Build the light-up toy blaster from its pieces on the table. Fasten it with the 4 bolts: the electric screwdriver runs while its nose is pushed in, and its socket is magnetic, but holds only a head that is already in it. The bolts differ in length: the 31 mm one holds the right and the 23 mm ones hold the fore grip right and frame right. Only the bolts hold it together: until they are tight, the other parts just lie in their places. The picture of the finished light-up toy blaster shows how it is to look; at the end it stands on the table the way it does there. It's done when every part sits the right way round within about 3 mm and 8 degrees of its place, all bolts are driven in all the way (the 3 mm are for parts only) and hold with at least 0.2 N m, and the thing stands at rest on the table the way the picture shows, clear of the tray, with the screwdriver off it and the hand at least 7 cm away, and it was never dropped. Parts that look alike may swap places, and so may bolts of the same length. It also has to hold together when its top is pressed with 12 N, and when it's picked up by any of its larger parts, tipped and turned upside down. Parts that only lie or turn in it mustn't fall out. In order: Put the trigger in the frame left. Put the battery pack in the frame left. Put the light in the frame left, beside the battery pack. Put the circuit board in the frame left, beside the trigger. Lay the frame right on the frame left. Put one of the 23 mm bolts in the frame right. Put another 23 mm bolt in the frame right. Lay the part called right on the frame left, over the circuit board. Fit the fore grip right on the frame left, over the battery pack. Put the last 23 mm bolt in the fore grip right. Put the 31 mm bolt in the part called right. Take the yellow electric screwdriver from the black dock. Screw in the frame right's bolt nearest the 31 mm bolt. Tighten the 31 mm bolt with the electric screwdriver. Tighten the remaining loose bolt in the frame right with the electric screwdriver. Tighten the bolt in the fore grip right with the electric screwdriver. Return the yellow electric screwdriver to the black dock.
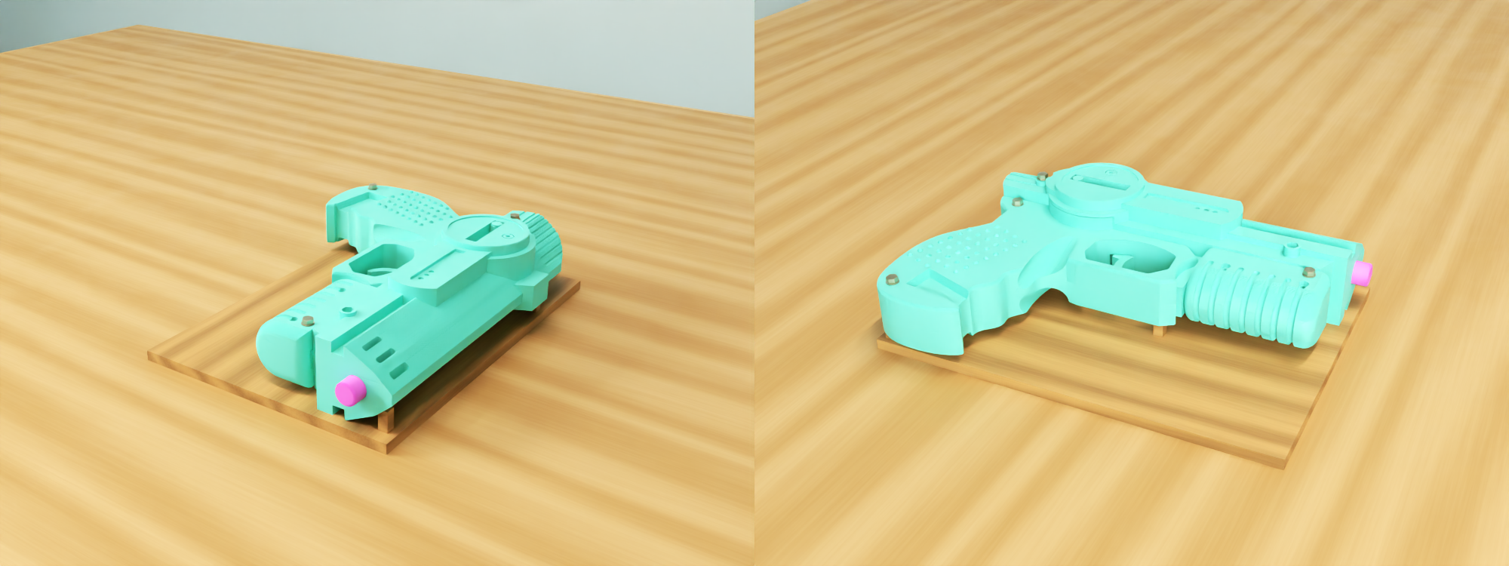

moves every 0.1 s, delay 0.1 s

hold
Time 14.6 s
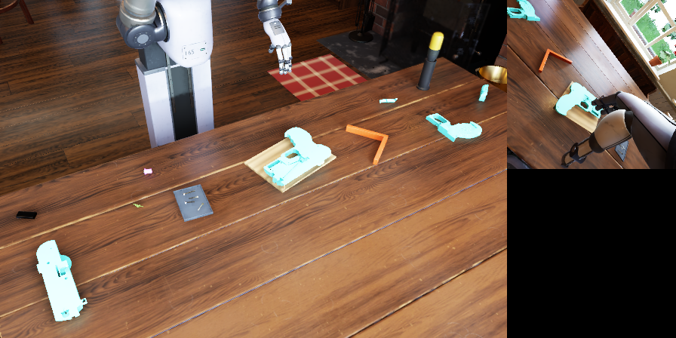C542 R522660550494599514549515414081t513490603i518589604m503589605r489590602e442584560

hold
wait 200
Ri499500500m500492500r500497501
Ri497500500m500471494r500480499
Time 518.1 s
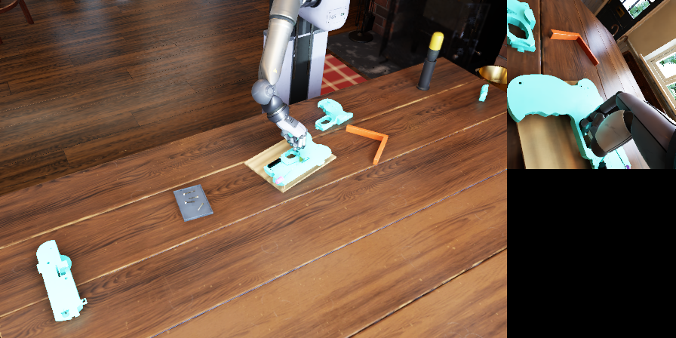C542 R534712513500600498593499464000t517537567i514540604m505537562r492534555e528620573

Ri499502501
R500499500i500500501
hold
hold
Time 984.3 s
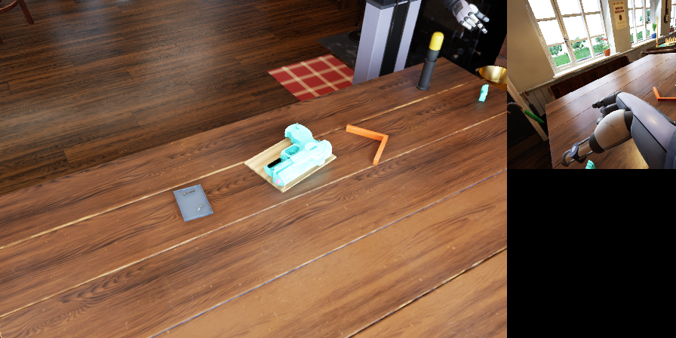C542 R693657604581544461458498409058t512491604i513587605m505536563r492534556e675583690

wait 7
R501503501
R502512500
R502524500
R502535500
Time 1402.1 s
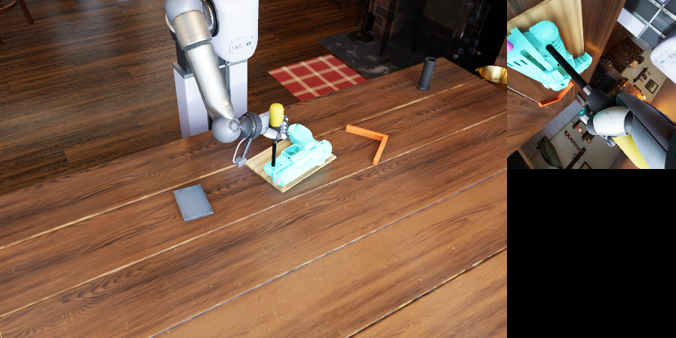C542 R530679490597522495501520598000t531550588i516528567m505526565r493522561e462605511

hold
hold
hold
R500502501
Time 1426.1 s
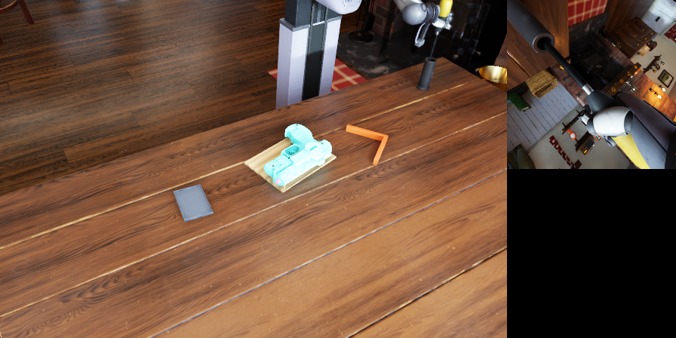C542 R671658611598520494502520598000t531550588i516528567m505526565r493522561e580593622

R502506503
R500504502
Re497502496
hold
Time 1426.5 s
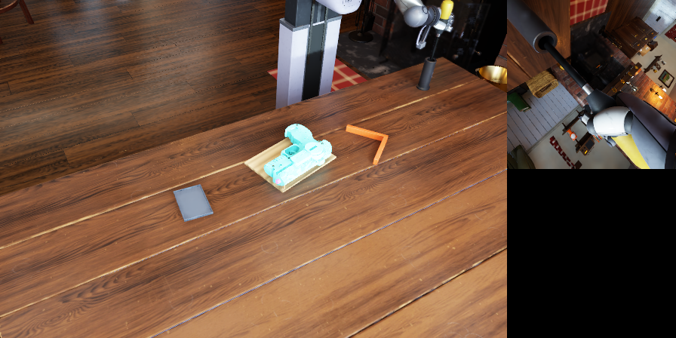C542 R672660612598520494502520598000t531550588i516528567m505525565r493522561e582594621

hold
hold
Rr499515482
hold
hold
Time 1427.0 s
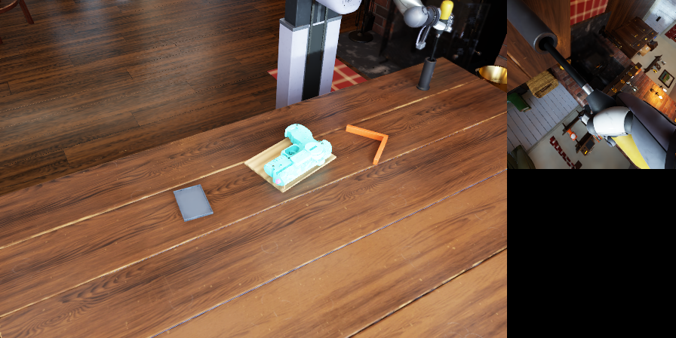C542 R672660612598520494502520598000t531550588i516528567m505526565r493522561e581594620

R500500501
R500502501
R500504501
R500505502
R500505502r498515482
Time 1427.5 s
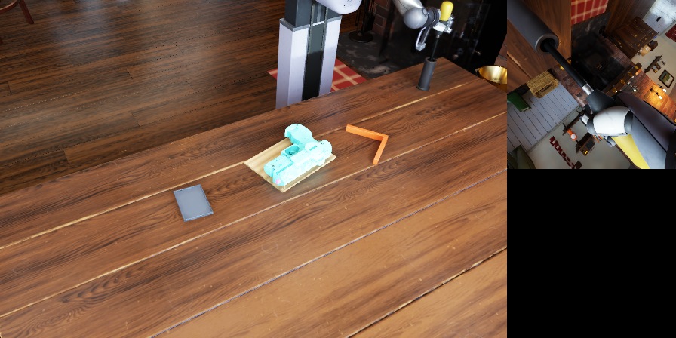C542 R672661612598520494502520598000t531550588i516528567m505526565r493522561e581595620

R500506502m501510477
R500506501
R500506501
R500505501
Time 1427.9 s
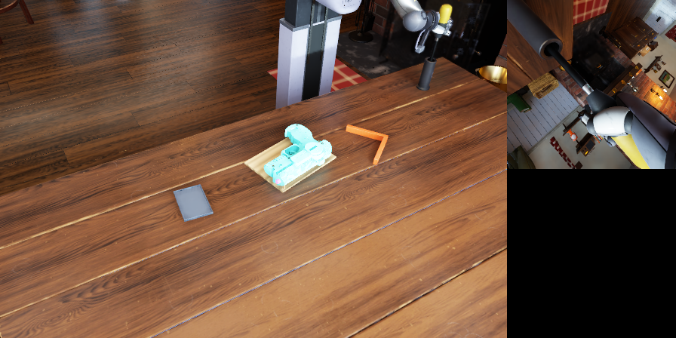C542 R672664612598520494502520598000t531550588i516528567m505526565r493522561e582596619

hold
hold
Rm500510477
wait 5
R500503501
R500508501
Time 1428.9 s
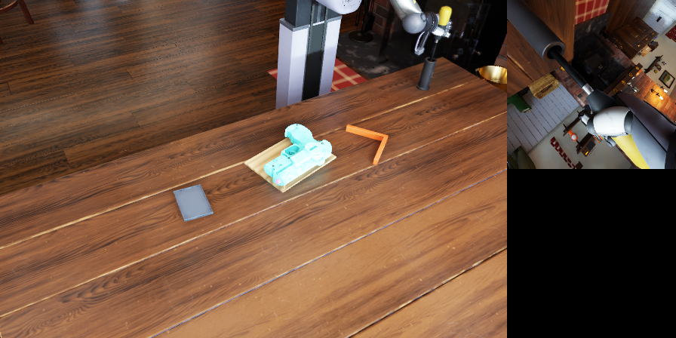C542 R672665612598520494502520598000t531550588i516528567m505526565r493522561e582597618

R500514501
R500517501
R500520501
R500521501
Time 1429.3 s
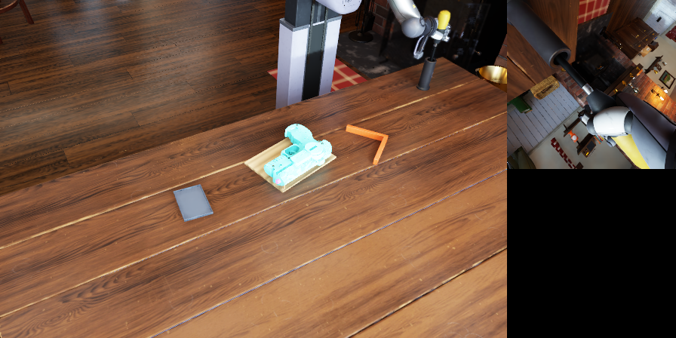C542 R672670612598520494502520598000t531550588i516528567m505526565r493522561e584600617

R500522501
R500522502
R500519502
R499516501
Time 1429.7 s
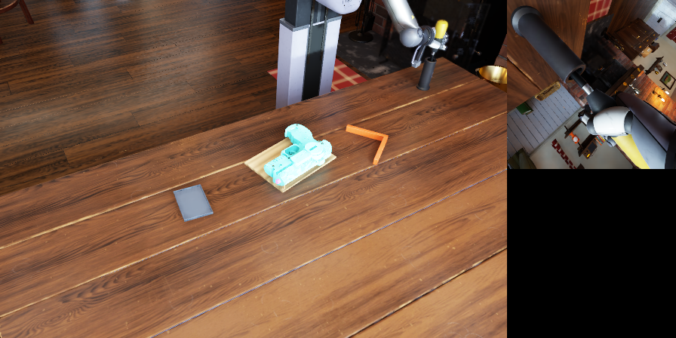C542 R673678612598520494502520598000t531550588i516528567m505526565r493522561e586605614

R499511501
R499508501
R500505501
hold
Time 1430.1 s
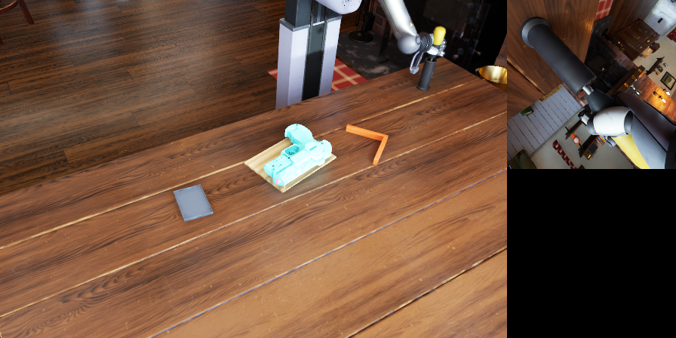C542 R672683612598520494502520598000t531550588i516528567m505526565r493522561e587608613

hold
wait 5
R499500501
R499502501501501500500
R499505501i501508475
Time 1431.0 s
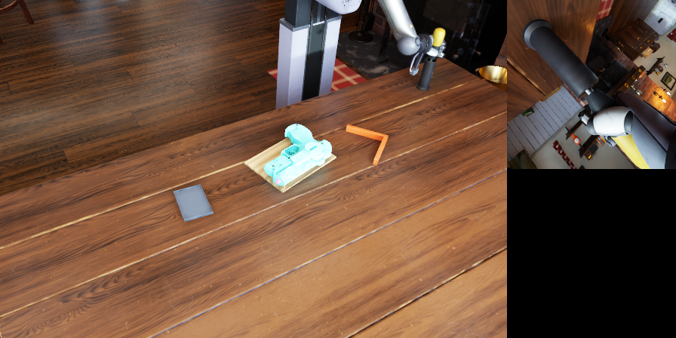C542 R672684612598520494502520598000t531550588i516528567m505526565r493522561e587609613

R499506501
R499505501
R500499501
Rm501510477
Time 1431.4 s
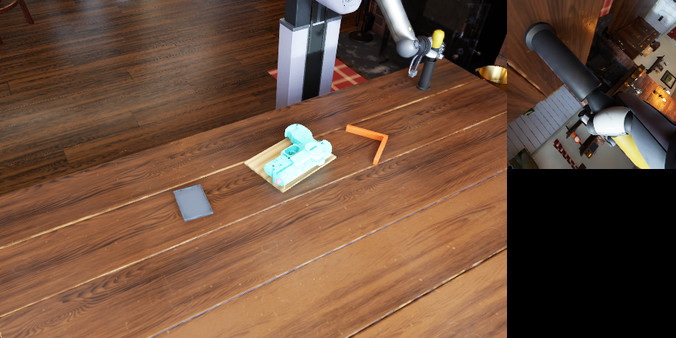C542 R672685612598519494503519598000t531550588i516528567m504526565r493522561e587611612

hold
hold
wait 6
R500500500499499500500
R500501500m500510477
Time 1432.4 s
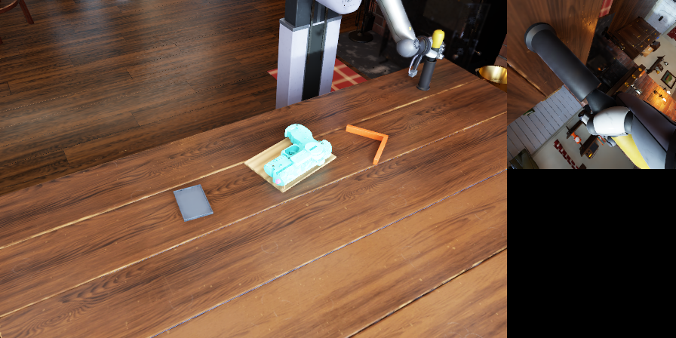C542 R672685612598520494503519598000t531550588i516528567m505526565r493522561e587610612

R501502502
hold
R499502503
R498503502
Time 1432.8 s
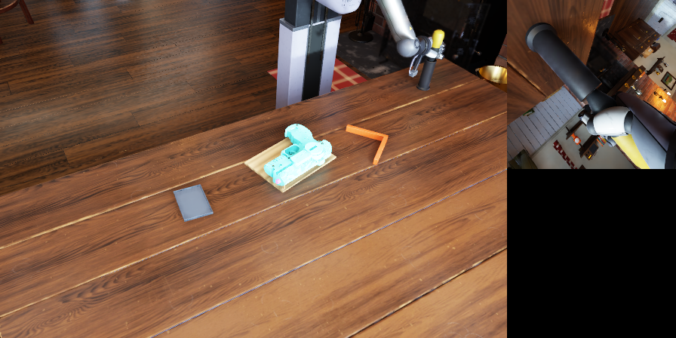C542 R672685612598520494502520598000t531550588i516528567m504526565r493522561e588610612

R498503501
R500499501500500501500
hold
hold
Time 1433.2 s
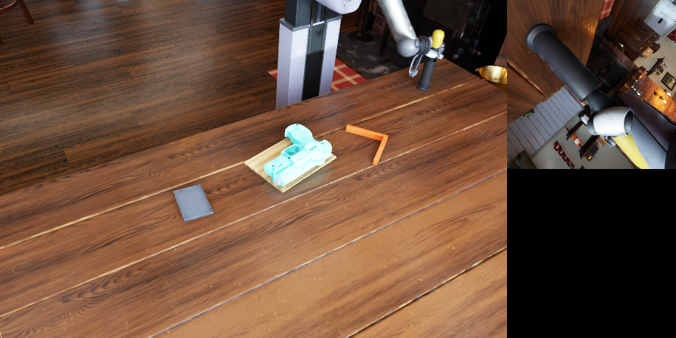C542 R672685612598520494501520598000t531550588i516528567m504526565r493522561e588610612

Rr499516483
hold
Rm501510477
hold
Rr498515482
hold
R500499501500500499500t498502500i500503492m500506491r498509488
Rt497494506i501502505m500504498r499508491
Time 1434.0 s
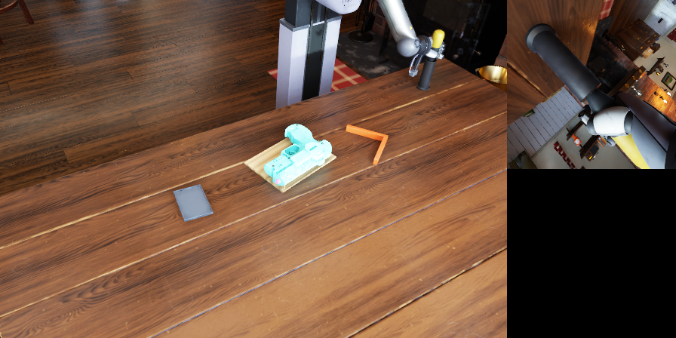C542 R672685612598520494502520598000t531550588i516528567m505526565r493522561e588610612

Rt496479515i501514528m500512519r499506506
Rt492459516i502542537m499532534r498524532
Rt487455509i502553527m497557534r496551538
Rt487465501i501540508r497559527
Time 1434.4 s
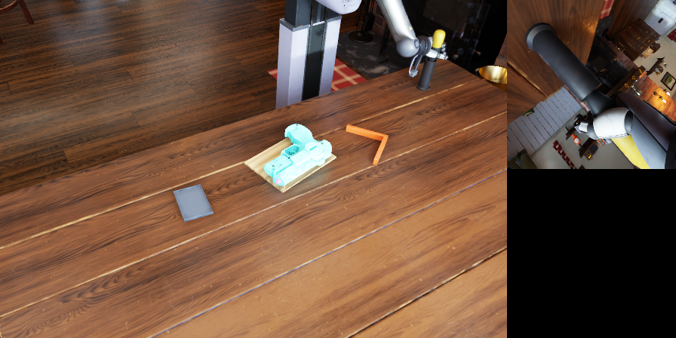C542 R672685612598519494502520598000t527528603i517544598m504538587r492529576e588610612

Rt490478497i499519498m501524504r500537508
Rt495489497i499509497m501512499r501514499
Rr501508498
Rr500507499
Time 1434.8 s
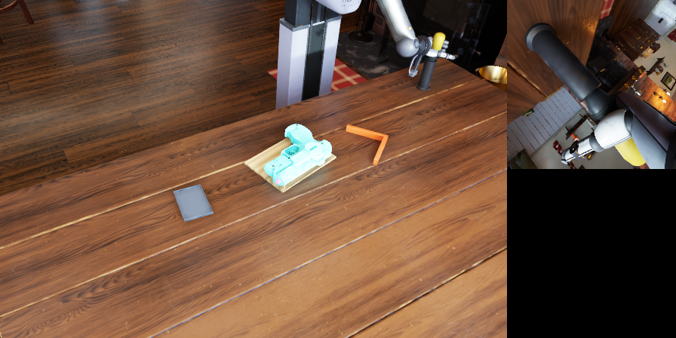C542 R672685612598519494502520598081t514492604i518586605m503585606r490583603e588610612

hold
R499500501
R496499501
R491498501
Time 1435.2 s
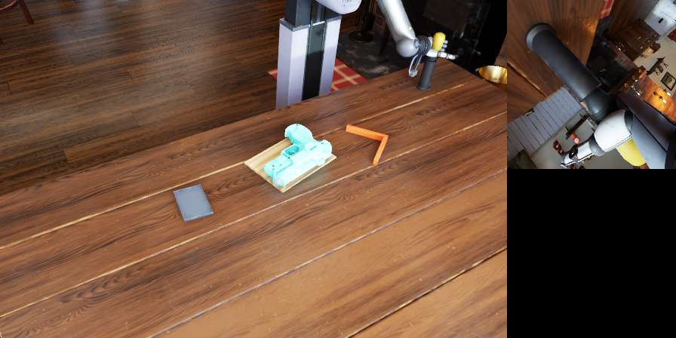C542 R672685612598519494502520598081t513490603i518589604m503590605r490590602e587610612

R485496502
R480494502
R475493503
R469492504
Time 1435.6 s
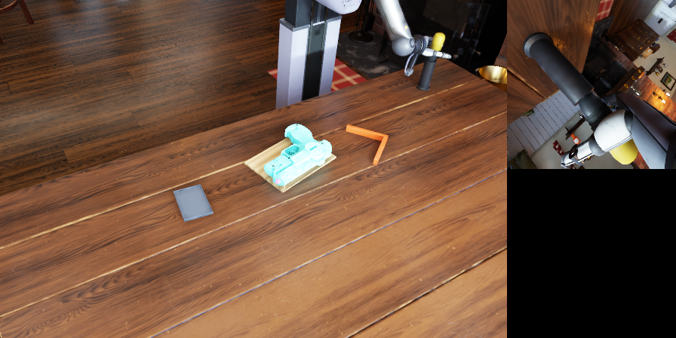C542 R667684612598520494502520598081t513490603i518589604m503590605r490590602e585608612

R464491503
R462491503
R465492503
R471493503
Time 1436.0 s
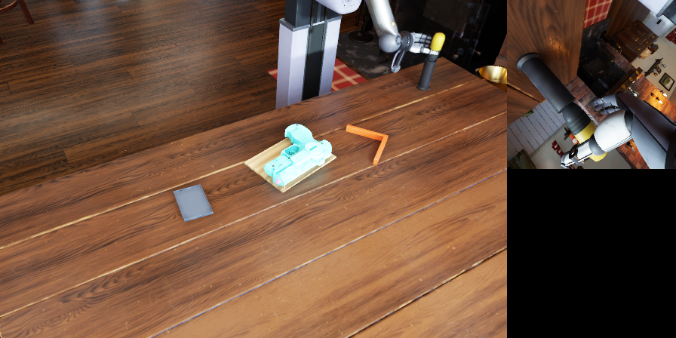C542 R655681613598520494502520598081t513490603i518589604m503590605r490590602e577602612

R478495503
R484497503
hold
hold
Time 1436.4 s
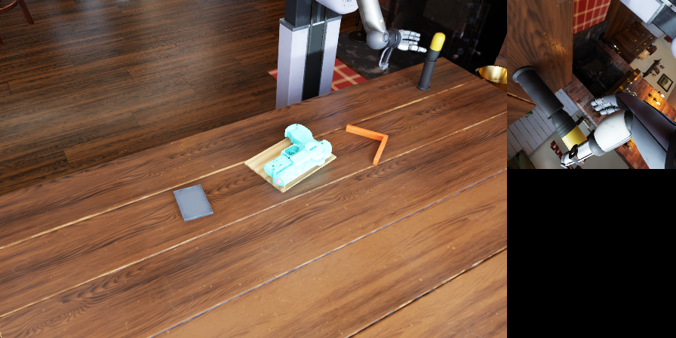C542 R646680614598519494502520598081t513490603i518589604m503590605r490590602e571599612

hold
hold
hold
hold
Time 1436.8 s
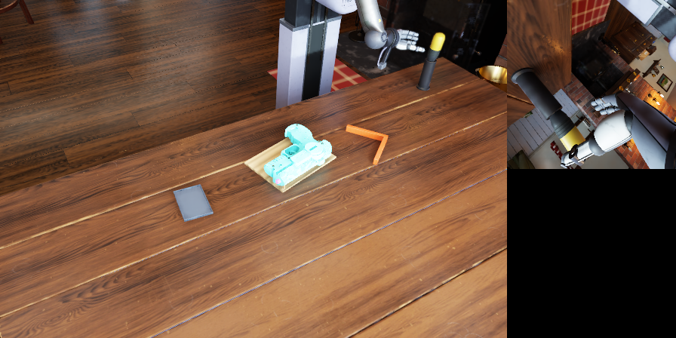C542 R645680614598520494502520598081t513490603i518589604m503590605r490590602e571598612

hold
hold
hold
hold
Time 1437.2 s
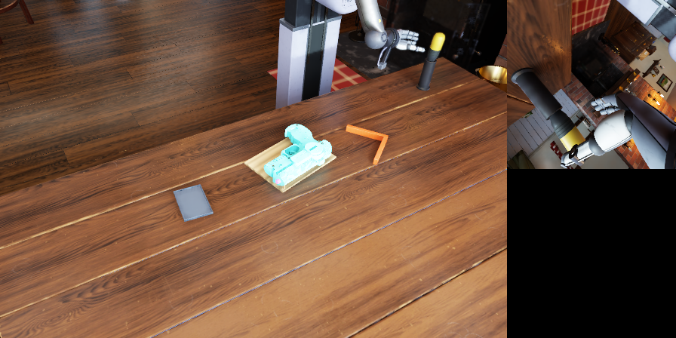C542 R645680614598520494502520598081t513490603i518589604m503590605r490590602e571598612

done
